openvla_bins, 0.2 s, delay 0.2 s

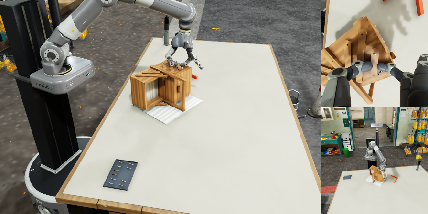R 96 -222 1555, -13 84 52, 97 0 25, 10, tips 0 -17 159, 30 122 160, 0 16 161, -30 122 160. Base. Camera 855, 0 -84 -55

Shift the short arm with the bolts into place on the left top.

128 128 128 128 128 128 0 128 128 128 128 126 130 128 128 128 128 125 131 128 128 128
